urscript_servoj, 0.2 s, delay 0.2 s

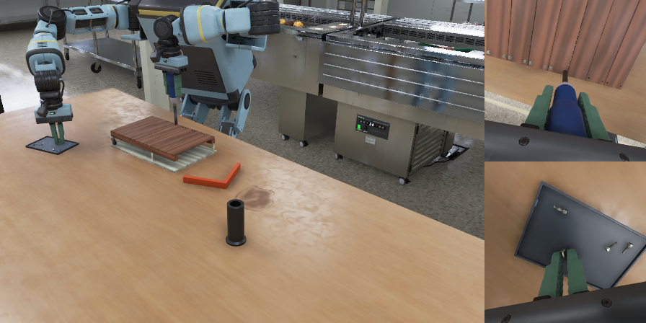R joints 124 29 -122 77 -78 62 5, 589 -223 15, 0 0 -100, 63 -78 0, 8. L joints 134 37 -100 125 -81 83 74, 395 127 177, 0 1 -100, -21 -98 -1, 34. Torso joints 382. Base. Camera 1590 935 619, -81 -38 -44, -42 91 0
servoj([2.1562, 0.5087, -2.1307, 1.3488, -1.3684, 1.0850, 0.0846]) # right
rq_move(237) # right
servoj([2.3361, 0.6396, -1.7477, 2.1738, -1.4110, 1.4451, 1.2899]) # left
rq_move(176) # left
set_torso([0.382])
set_base([0.000, 0.000, 0.0000])

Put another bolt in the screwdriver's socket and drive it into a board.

servoj([2.1547, 0.5082, -2.1307, 1.3478, -1.3691, 1.0837, 0.0845]) # right
rq_move(244) # right
servoj([2.3286, 0.6406, -1.7534, 2.1756, -1.4208, 1.4377, 1.2900]) # left
rq_move(208) # left
